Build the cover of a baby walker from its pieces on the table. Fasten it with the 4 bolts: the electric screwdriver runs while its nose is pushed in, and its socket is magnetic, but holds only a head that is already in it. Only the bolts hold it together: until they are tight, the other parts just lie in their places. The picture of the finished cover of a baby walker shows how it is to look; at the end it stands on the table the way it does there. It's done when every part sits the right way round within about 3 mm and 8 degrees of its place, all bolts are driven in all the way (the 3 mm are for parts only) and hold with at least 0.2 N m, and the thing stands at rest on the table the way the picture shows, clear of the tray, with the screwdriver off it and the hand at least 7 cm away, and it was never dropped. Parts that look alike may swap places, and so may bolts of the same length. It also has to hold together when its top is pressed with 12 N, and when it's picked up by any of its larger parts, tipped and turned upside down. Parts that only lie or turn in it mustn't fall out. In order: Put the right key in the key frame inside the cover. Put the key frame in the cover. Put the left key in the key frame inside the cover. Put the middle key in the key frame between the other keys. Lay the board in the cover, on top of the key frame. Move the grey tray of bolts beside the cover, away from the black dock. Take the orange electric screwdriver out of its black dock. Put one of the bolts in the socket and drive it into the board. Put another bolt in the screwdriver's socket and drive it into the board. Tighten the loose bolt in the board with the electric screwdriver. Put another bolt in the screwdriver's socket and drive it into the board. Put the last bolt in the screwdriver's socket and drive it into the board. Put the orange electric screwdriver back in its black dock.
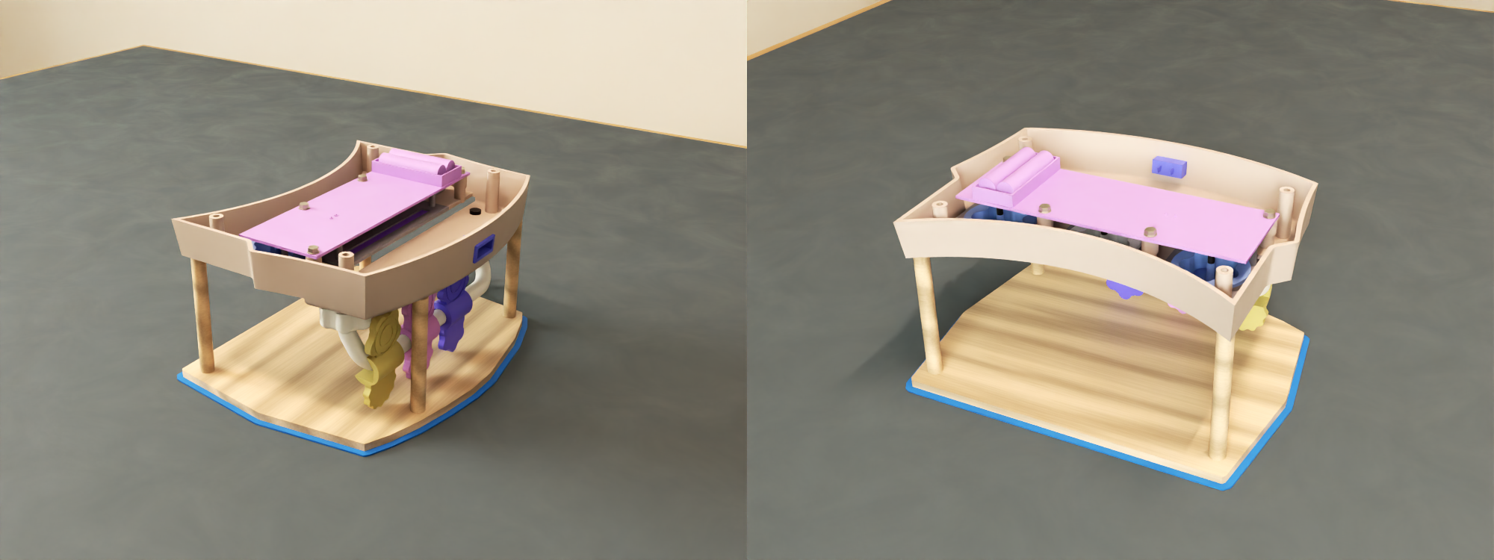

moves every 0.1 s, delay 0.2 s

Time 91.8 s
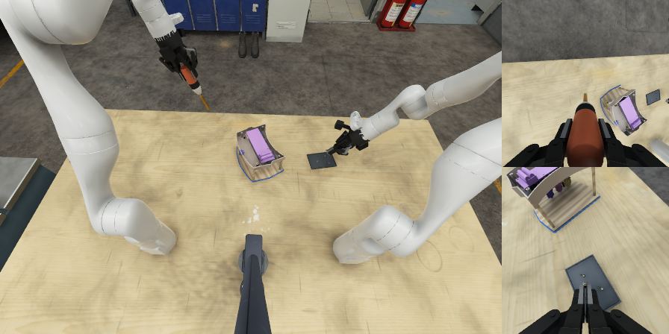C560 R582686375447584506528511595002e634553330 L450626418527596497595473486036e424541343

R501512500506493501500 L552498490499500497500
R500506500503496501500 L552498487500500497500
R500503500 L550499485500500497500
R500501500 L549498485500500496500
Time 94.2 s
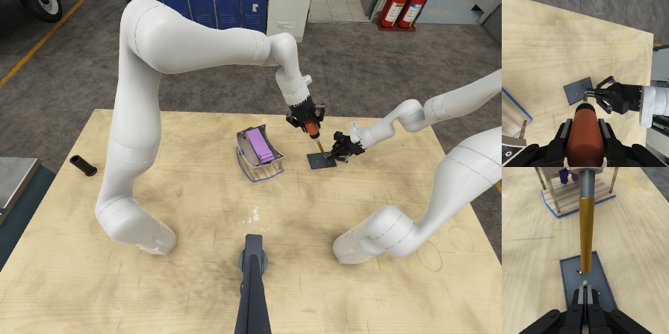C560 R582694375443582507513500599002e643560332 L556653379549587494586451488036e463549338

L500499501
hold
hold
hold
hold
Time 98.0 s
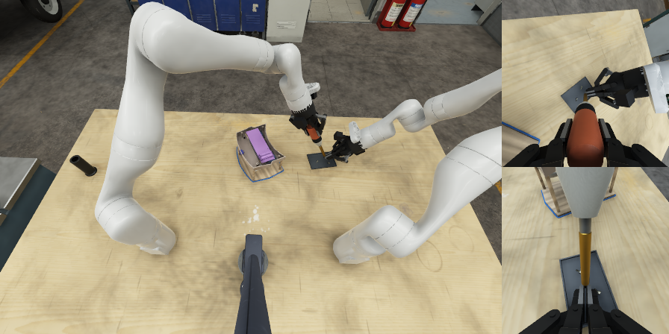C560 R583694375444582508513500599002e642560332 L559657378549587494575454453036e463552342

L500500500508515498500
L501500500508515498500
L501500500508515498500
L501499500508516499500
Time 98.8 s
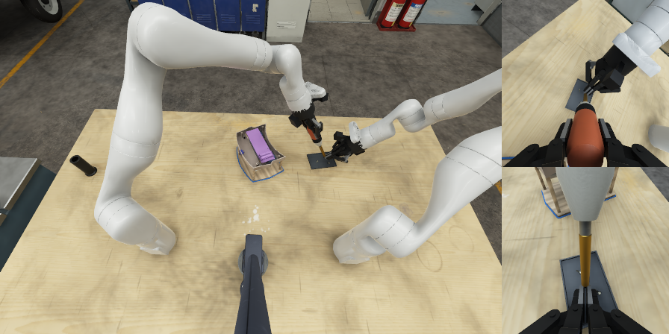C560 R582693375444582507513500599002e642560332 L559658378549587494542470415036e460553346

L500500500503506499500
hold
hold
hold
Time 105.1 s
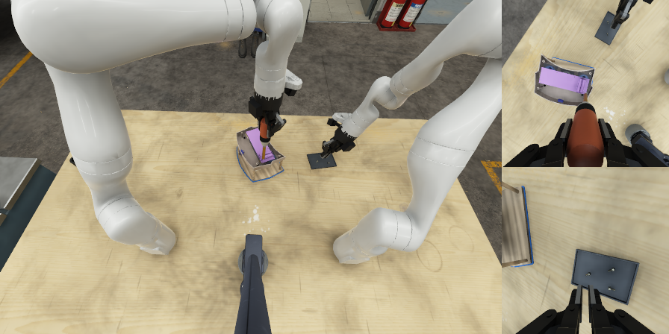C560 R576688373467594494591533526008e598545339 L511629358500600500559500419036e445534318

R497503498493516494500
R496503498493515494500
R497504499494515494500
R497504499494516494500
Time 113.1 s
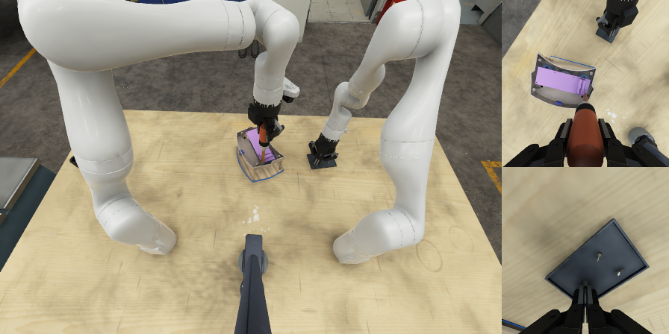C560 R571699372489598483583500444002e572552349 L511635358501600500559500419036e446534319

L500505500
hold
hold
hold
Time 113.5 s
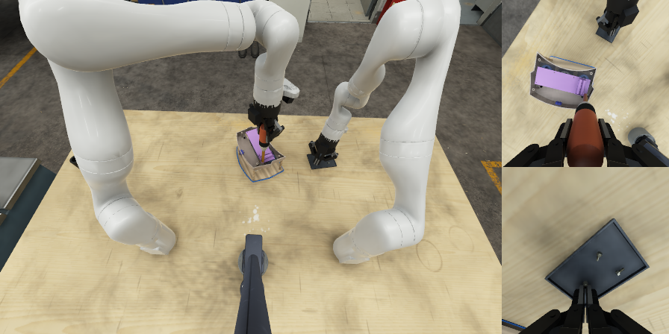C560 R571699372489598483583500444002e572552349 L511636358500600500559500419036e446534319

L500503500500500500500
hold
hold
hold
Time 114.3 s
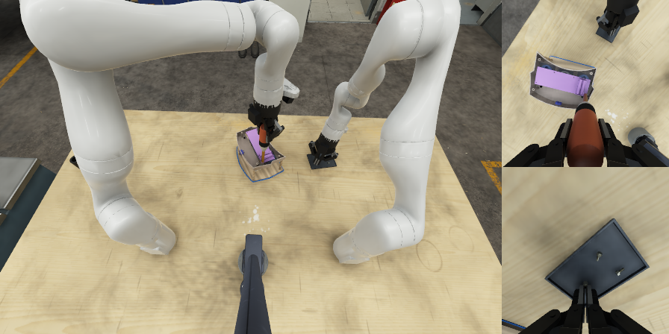C560 R571699372489598483583500444002e572552349 L511636358500600500559500419036e446534319

hold
hold
hold
hold
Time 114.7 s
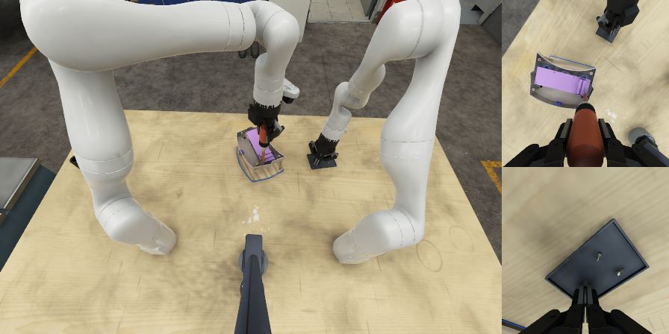C560 R571699372489598483583500444002e572552349 L511636358500600500559500419036e446535319

hold
R500497499
R499489499
R499481500501497501500
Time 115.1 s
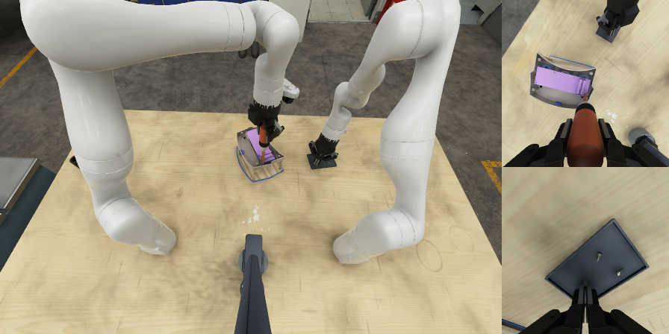C560 R571699372489598483583500444002e572552349 L511636358500600500559500419036e446535319

R501479501502491503500
R502481500503487505500
R503481501504485507500
R504480501504484507500
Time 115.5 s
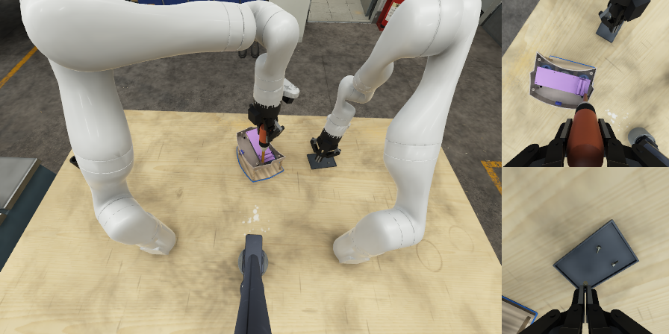C560 R571691372487598485589505454002e576546342 L511636358500600500559500419036e446535319

R504480502505484507500
R502481502505484507500
R502481500505483507500
R502481500506483506500
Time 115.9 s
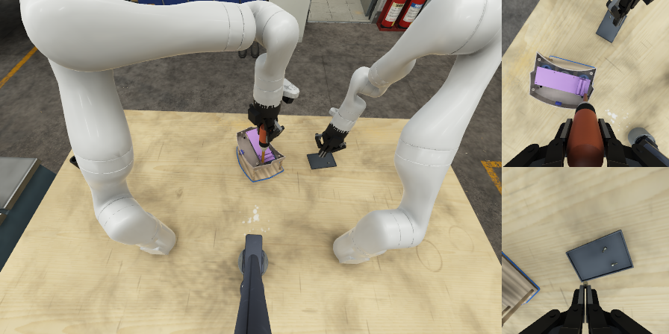C560 R573682373480597488596517478002e584542336 L511636358500600500559500419036e446535319

R502481499506484506500
R501481498506484506500 L500498499
R502479500506484506500 L500490499
R502478501507484506500 L503482501500499499500
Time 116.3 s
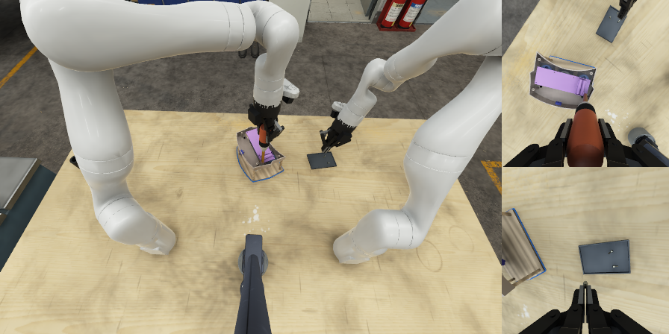C560 R573674372474596491596526504002e589538328 L511636358500600500559500419036e446534319

R503479501507484506500 L508472505499496498500
R505484501507484506500 L516476510499492496500
R509490503507484506500 L526486515498488493500
R511497504508485506500 L534493518497486491500
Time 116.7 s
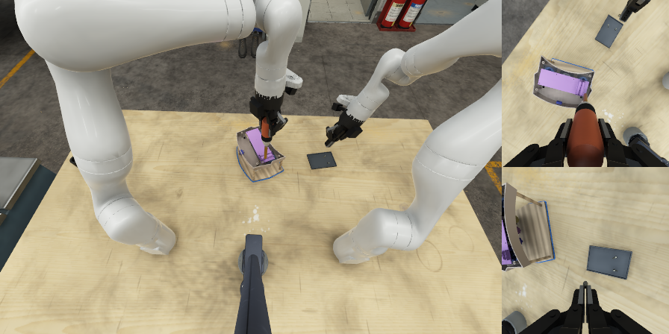C560 R575665373468595495590532531002e594535321 L514628360504600499564497423036e446534319

R510505503508485506500 L537497519497485490500
R508512502508485505500 L537499518497485489500
R505517502509484505500 L535502517496485490500
R503520502509485505500 L532506516495484490500
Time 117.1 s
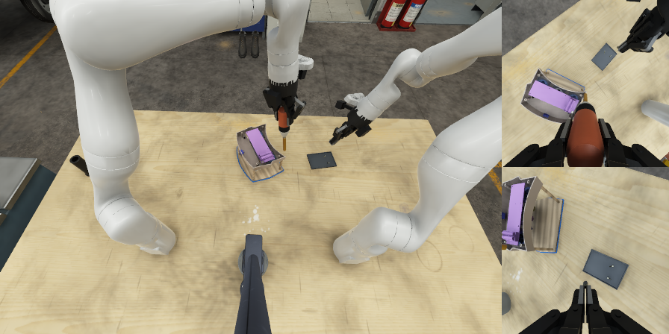C560 R578666374462593497579534552002e599535321 L528626367516599497576486437036e450537324

R502521500509485504500 L529512515495485490500
R502520501510485504500 L525518513495485490500
R502519501511485504500 L522525512494485490500
R502519500510485504500 L520528511493485490500
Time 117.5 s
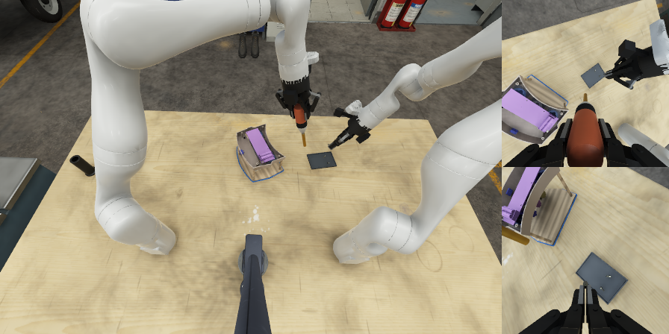C560 R580674374457590500562530573002e607539326 L541630373531595495585470457036e454541330

R502519501510486504500 L519530510492486490500
R502519501511486504500 L518529508493488491500
R503519502511486504500 L517529505495491493500
R503519502511486504500 L514526502497494496500
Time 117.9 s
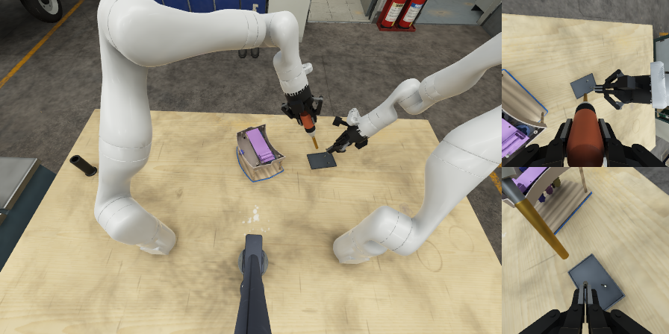C560 R581683375451587503542520588002e618545330 L550643378545589493587455480036e456545337

R503519501512486503500 L510519500
R502517500511488503500 L507511499
R501513500508491502500 L503505499
R501508500505494501500
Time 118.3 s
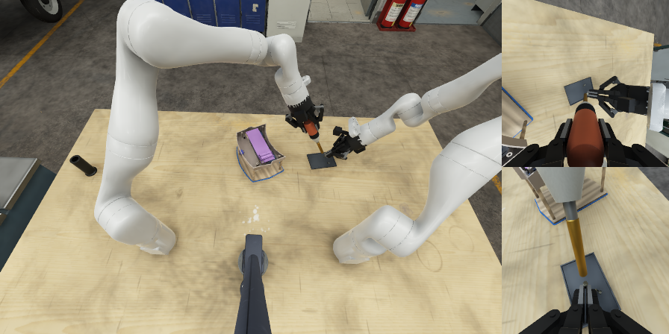C560 R582691375446584507521506598002e632553333 L556653379549587493586450488036e459550342

R500503500
R500501499501499500500
hold
hold
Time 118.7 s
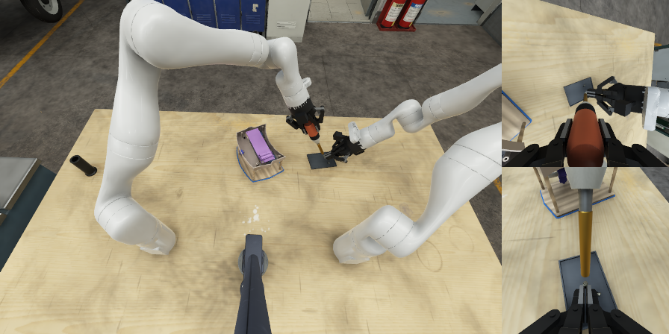C560 R582694375444582508514500599002e639558333 L556654379549587493586450488036e460550343

L500499500
L500499500500500499500
hold
hold
hold
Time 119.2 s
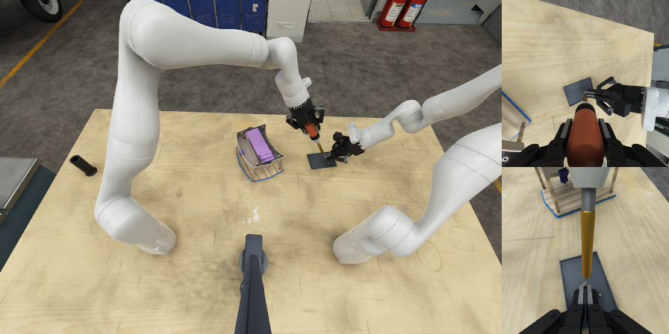C560 R582694375444582508513499599002e640558333 L556654379550587493586450488036e459550343

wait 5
L502503499
L504508498
L505509498
L503505499
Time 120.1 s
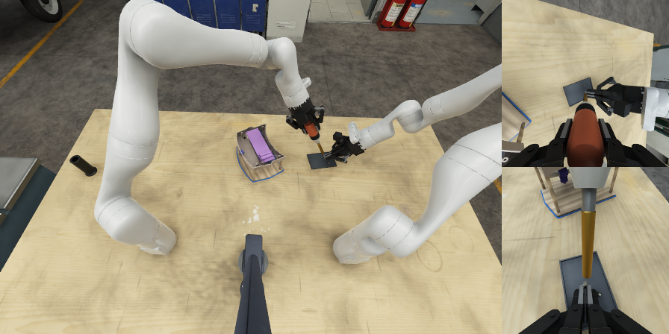C560 R582694375444582508513499599002e639558333 L556654379550586493586450488036e459550343

L502501500
hold
L501501500
R500499500 L501501500
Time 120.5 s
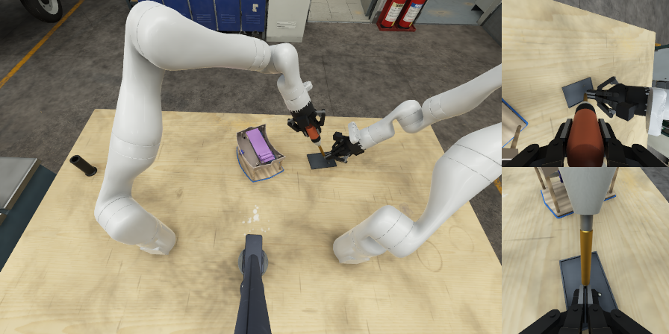C560 R582694375444582508513499599002e639558333 L558658378550587493586450488036e461552344

hold
hold
hold
hold
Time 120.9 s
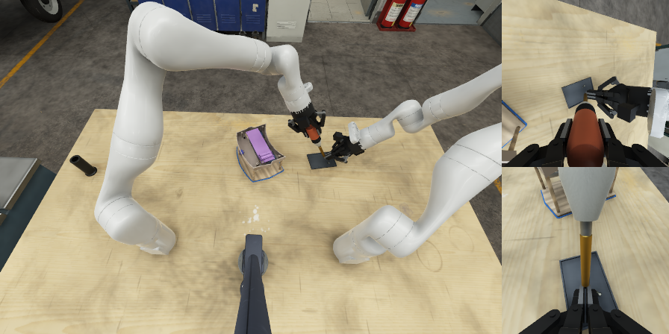C560 R582694375444582508513499599002e639558333 L558658378550586493586450488036e461552344

R500500500 Le498502504
hold
hold
hold
hold
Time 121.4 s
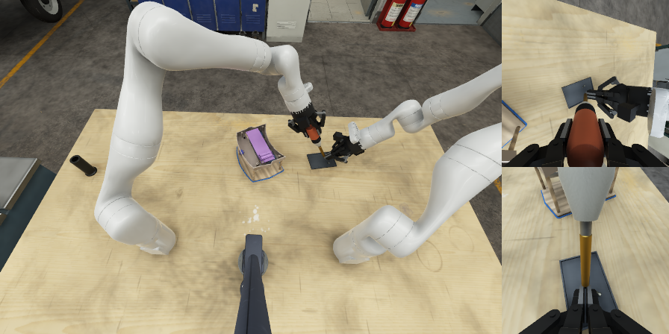C560 R582694375444582508513499599002e639558333 L558658378550587493586450488036e461552344

hold
L500500500502505500500
L501500500506511499500
L500500500508514499500
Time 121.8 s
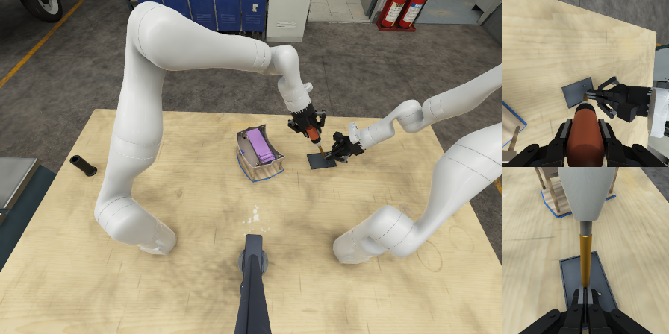C560 R582694375444582508513499599002e639558333 L558658378550586493586450487036e461552344

L500500499508515499500
L500500500508515499500
L500500500508515498500
L500500500509515498500
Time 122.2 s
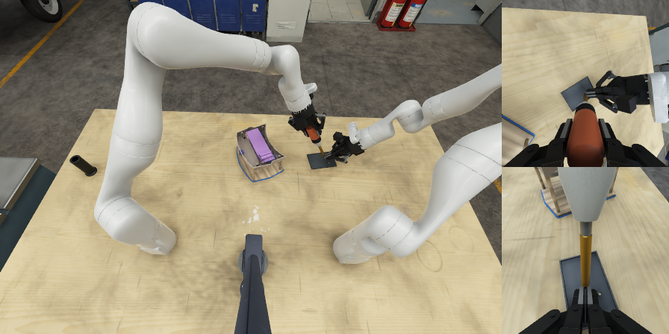C560 R582694375444582508514499599001e639558333 L558658378549587493580452464036e460553346

L500500499509516499500
L500500500509516499500
L500500500508515499500
L500500500508515498500
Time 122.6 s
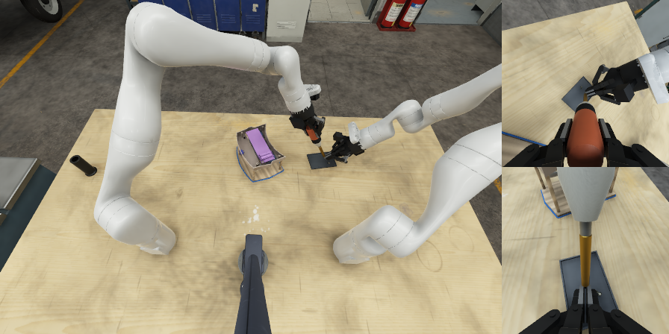C560 R582694375444582508513499599002e639558333 L558658378549587494568457440036e459553347

L501500500508515499500
L501500500508515499500
L500500500508515498500
L500500499509515498500
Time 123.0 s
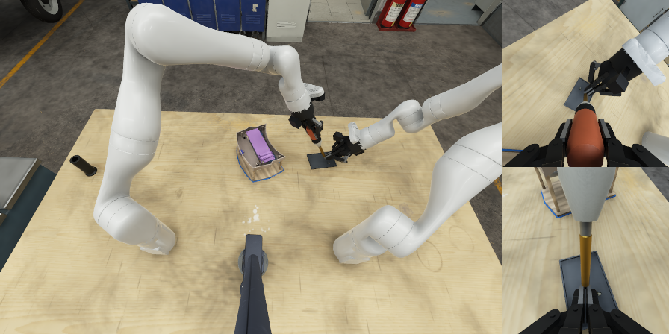C560 R582694375444582508514499599002e639558333 L558658378549587493549466420036e457554350

L500500500509515499500
L501500500508514499500
L500500500504509499500
L500500500
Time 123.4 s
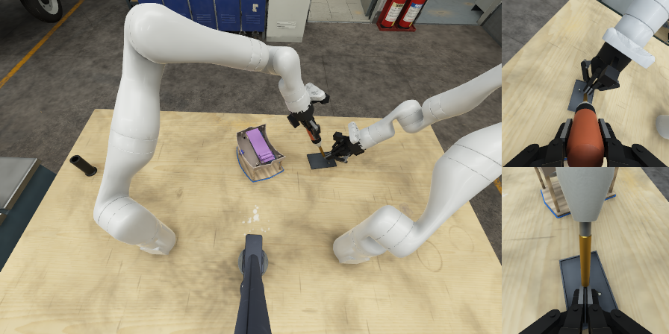C560 R582694375444582508513499599001e639558333 L558658378549587494531476408036e456555351

hold
hold
hold
hold
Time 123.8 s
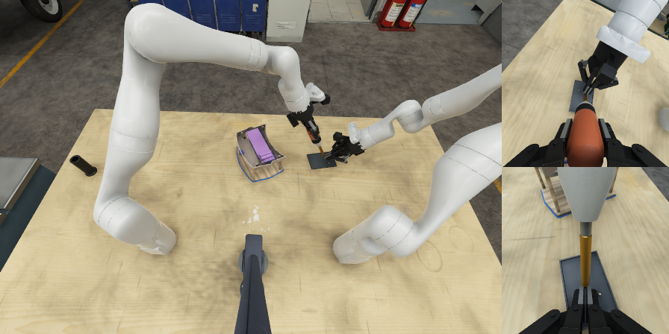C560 R582694375444582508513499599001e639558333 L558659378550587493527478406036e455555352

hold
hold
hold
R500500500500500500514
R500500500500500500511
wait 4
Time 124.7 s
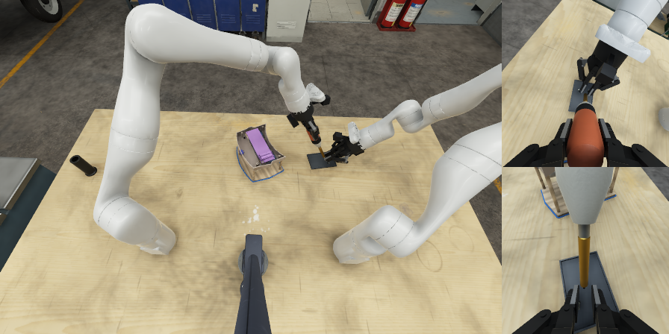C560 R582694375444582508513499599017e639558333 L558659378549587493527477406036e455555353

hold
hold
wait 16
L498495501
L494489502
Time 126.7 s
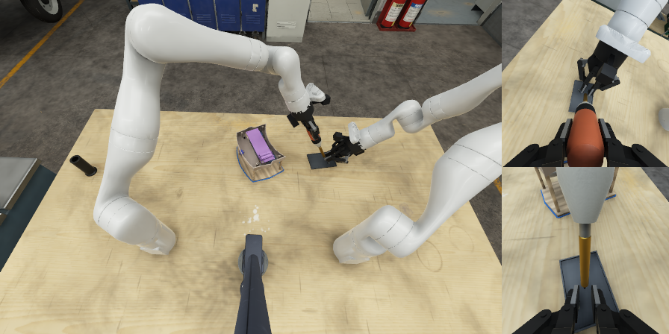C560 R582694375444582508513499599017e639558333 L558659378549587493527477406036e455555352

L489479504500499500500
L484472504499497502500
R500498500497503500500 L481466506498495505500
R500495500493508499500 L478462507497492508500
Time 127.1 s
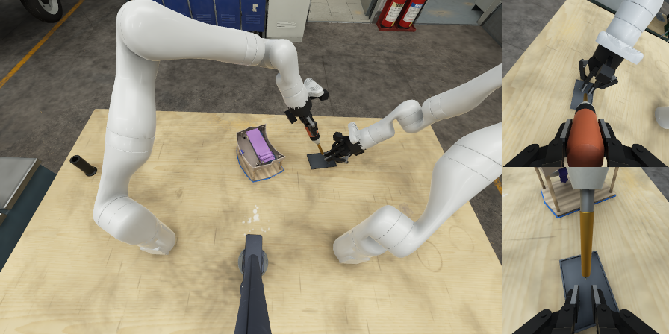C560 R582694375444582508513499599017e639558333 L555653379549587494528477407036e453553351

R500492501491512498500 L474461508497490510500
R499490501490513497500 L470463507497489511500
R500489501489514497500 L465467509497489512500
R499489501489514497500 L461473511497488512500
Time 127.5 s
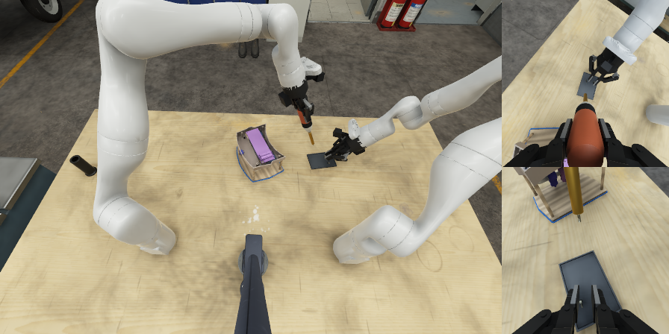C560 R582691375446584507526509596017e634555334 L545637382539592495542478412036e450547344

R500489501489514497500e471486501 L457479513498488512500
R500489501490515497500 L454486513499488511500
R501490501490515497500 L453491513499488511500
R500491500490514497500 L450496514499488511500
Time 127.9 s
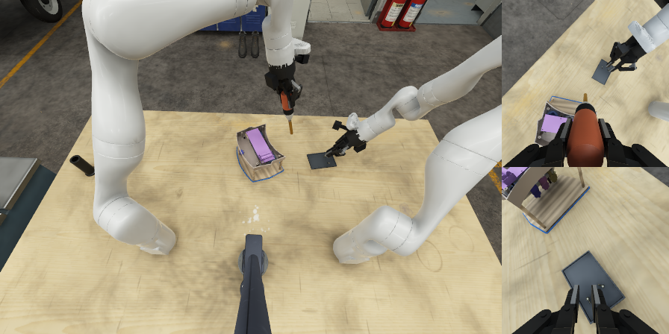C560 R582686376452587504550524583017e620547334 L525626387521598498562485423036e448543338

R501491501490515496492 L450498514500489511500
R500491501490515496500 L452498514500489510500
R500491501491515496500 L461503511500491509500
R500490502491515496500 L471512509500493507500
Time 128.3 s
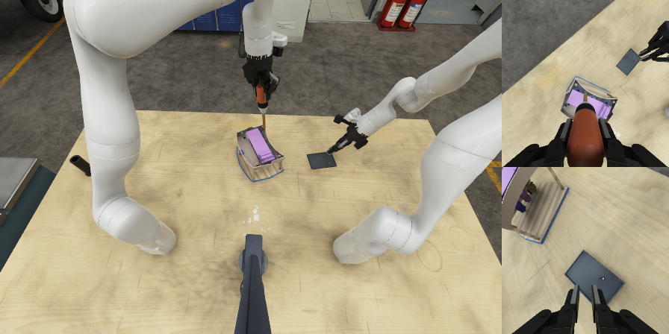C560 R582683376456590501566532568017e613545333 L507625392508600499574493433036e446542337

R500490501491515496500 L483518505500496504500
R500490501491515496500 L492517502
R499492502492515496500 L498510500
R497495504492515496500 L501504500
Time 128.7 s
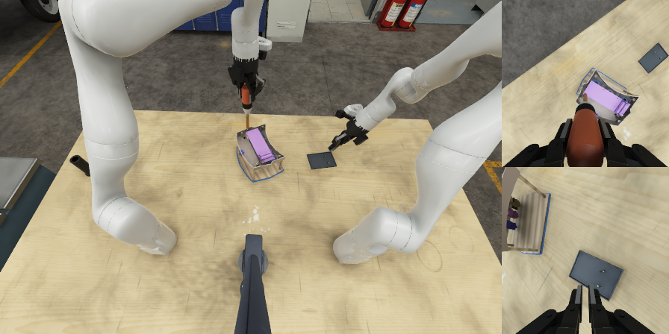C560 R582678376461592499581535546008e604542332 L496630396500600499580500440036e445542337

R496499505492515495500 L501501500
R497504504492516495500
R498508502492516495500
R500510501493516495500
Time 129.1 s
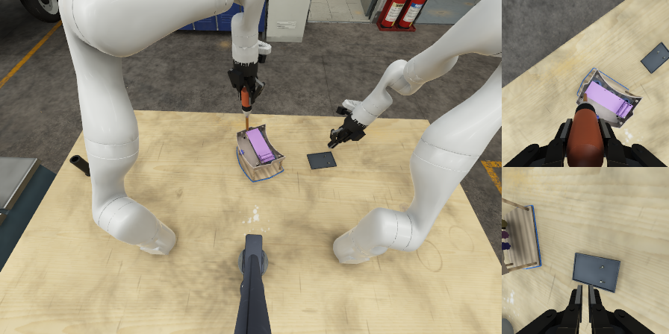C560 R581676378466594496592534522008e597541333 L496633396500600500580500440036e445542337

R499510502494515495500
R499511501493516495500
R499511501493516495500
R500510501494516495500
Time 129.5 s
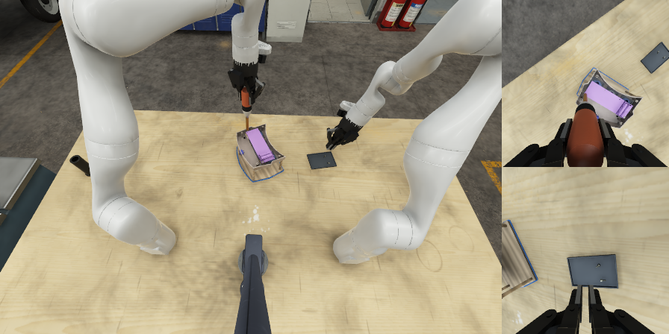C560 R581681379471596493596528496008e592543337 L496633396500600500580500440036e445542338

R500510500494516494500
R499510499494516494500
R499510500495516494500
R500510500495516494500
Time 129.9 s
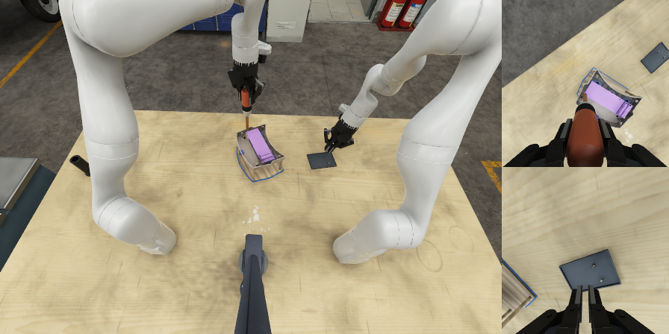C560 R581685379477597490593519470008e586545341 L496633396500600500580500440036e445542338

R500510500495516494500
R500509502495516494500e480508510
R499509501495515494500
R499509500496513495500
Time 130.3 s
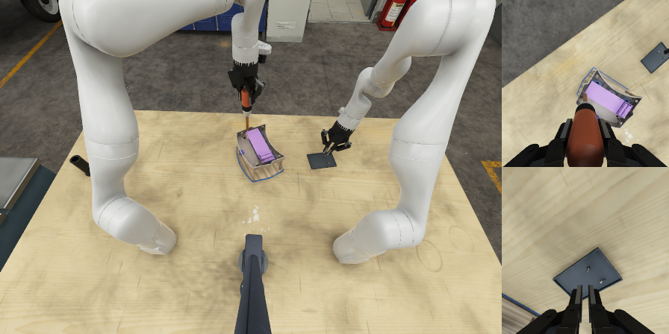C560 R581690379482598488584508447008e580548345 L496633396500600500580500440036e445542338

R500506500498509496500
R500503500
R499501500500501500500
R500501500500501500500
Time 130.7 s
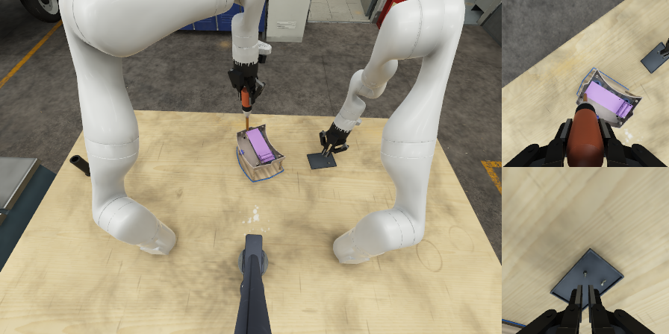C560 R580693379487598485574500433008e573551349 L496633396500600500580500440036e445542338

R500500500
hold
hold
hold
hold
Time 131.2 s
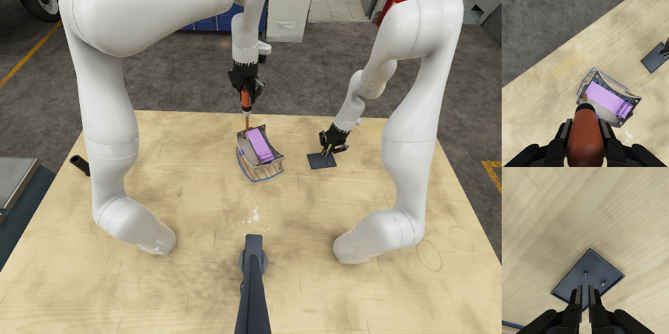C560 R580693380487598485574500432008e573551349 L496633396500600500580500440036e445542338

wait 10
R500501500
R500506500 L499501499
R500512499 L499503499
R500512499 L499503499
R500508499
R500505500 L500501500
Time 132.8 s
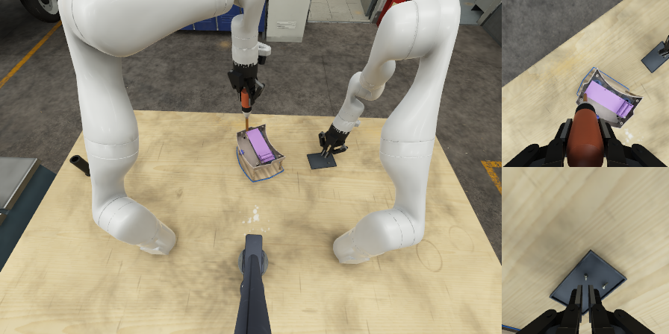C560 R580696379487598485574500432008e573553351 L496634395500600500580500440036e444542337

R500504499 L500502500
R500504500 L500502500500500501500
R500504500
L500499500
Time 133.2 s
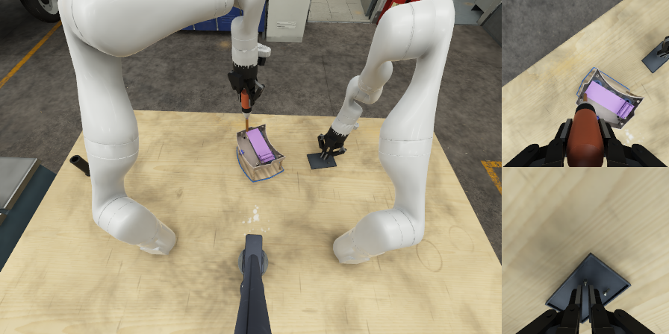C560 R580698379487598485574500432008e573554352 L495635395500600500580500440036e444542338

hold
hold
hold
hold
